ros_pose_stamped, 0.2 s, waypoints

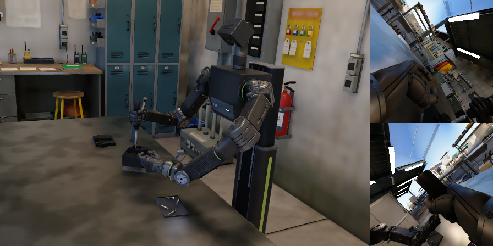R 482 -91 260, -25 97 7, 96 24 17, 0, tips 31 54 85, 16 29 61, 5 28 61, -7 24 58, -18 23 57. L 534 86 157, 7 -98 20, -100 -7 2, 8, tips 14 -24 90, 15 -55 92, 5 -36 62, -8 -34 55, -18 -33 50. Base. Camera 1020 1390 699, -43 -86 -28, -90 43 6
right_pose: {position: {x: 0.4818, y: -0.0912, z: 0.2596}, orientation: {x: -0.370, y: -0.573, z: -0.494, w: 0.539}}
right_gripper: {position: 0.0000}
right_thumb: {thumb_x: 0.0309, thumb_y: 0.0544, thumb_z: 0.0855}
right_index: {index_x: 0.0164, index_y: 0.0289, index_z: 0.0609}
right_middle: {middle_x: 0.0046, middle_y: 0.0275, middle_z: 0.0608}
right_ring: {ring_x: -0.0070, ring_y: 0.0237, ring_z: 0.0583}
right_little: {little_x: -0.0176, little_y: 0.0230, little_z: 0.0574}
left_pose: {position: {x: 0.5340, y: 0.0857, z: 0.1571}, orientation: {x: 0.468, y: -0.427, z: 0.563, w: 0.532}}
left_gripper: {position: 0.0083}
left_thumb: {thumb_x: 0.0143, thumb_y: -0.0243, thumb_z: 0.0901}
left_index: {index_x: 0.0145, index_y: -0.0546, index_z: 0.0918}
left_middle: {middle_x: 0.0050, middle_y: -0.0360, middle_z: 0.0617}
left_ring: {ring_x: -0.0080, ring_y: -0.0342, ring_z: 0.0554}
left_little: {little_x: -0.0178, little_y: -0.0330, little_z: 0.0500}
base: {forward: 0.0000, left: 0.0000, turn_left: 0.000}

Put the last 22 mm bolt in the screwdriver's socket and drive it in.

right_pose: {position: {x: 0.4819, y: -0.0911, z: 0.2579}, orientation: {x: -0.371, y: -0.576, z: -0.493, w: 0.536}}
right_thumb: {thumb_x: 0.0282, thumb_y: 0.0629, thumb_z: 0.0801}
right_index: {index_x: 0.0176, index_y: 0.0379, index_z: 0.0430}
right_middle: {middle_x: 0.0042, middle_y: 0.0385, middle_z: 0.0468}
right_ring: {ring_x: -0.0084, ring_y: 0.0365, ring_z: 0.0430}
right_little: {little_x: -0.0186, little_y: 0.0340, little_z: 0.0375}
left_pose: {position: {x: 0.5340, y: 0.0858, z: 0.1571}, orientation: {x: 0.467, y: -0.427, z: 0.563, w: 0.532}}
left_thumb: {thumb_x: 0.0143, thumb_y: -0.0242, thumb_z: 0.0902}
left_index: {index_x: 0.0147, index_y: -0.0546, index_z: 0.0918}
left_middle: {middle_x: 0.0050, middle_y: -0.0364, middle_z: 0.0613}
left_little: {little_x: -0.0175, little_y: -0.0331, little_z: 0.0497}
